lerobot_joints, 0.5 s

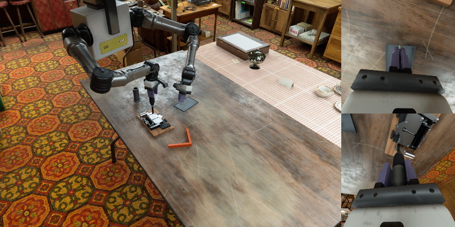R joints 78 18 -101 109 74 -80 -103, 404 0 181, 0 0 -100, 29 -96 0, 32. L joints 66 47 -103 99 85 -41 128, 472 181 73, 4 -44 -90, -98 14 -11, 2. Torso joints 723. Base. Camera 1413 -909 1083, -54 57 -62, 74 68 -2
{"right_j1.pos": 77.8, "right_j2.pos": 17.8, "right_j3.pos": -101.0, "right_j4.pos": 109.2, "right_j5.pos": 74.5, "right_j6.pos": -80.5, "right_j7.pos": -102.5, "right_grip.pos": 35, "left_j1.pos": 66.5, "left_j2.pos": 47.0, "left_j3.pos": -103.0, "left_j4.pos": 98.6, "left_j5.pos": 85.0, "left_j6.pos": -40.8, "left_j7.pos": 128.1, "left_grip.pos": 2, "t1.pos": 722.7, "forward.pos": 0.0, "left.pos": 0.0, "turn_left.pos": 0.0}

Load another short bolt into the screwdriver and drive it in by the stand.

{"right_j1.pos": 77.4, "right_j2.pos": 17.8, "right_j3.pos": -101.5, "right_j4.pos": 109.2, "right_j5.pos": 73.6, "right_j6.pos": -80.2, "right_j7.pos": -102.2, "right_grip.pos": 0, "left_j1.pos": 45.1, "left_j2.pos": 49.2, "left_j3.pos": -80.7, "left_j4.pos": 93.2, "left_j5.pos": 125.1, "left_j6.pos": -35.7, "left_j7.pos": 79.1, "left_grip.pos": 0, "t1.pos": 722.2, "forward.pos": -0.1, "left.pos": 0.0, "turn_left.pos": 0.0}
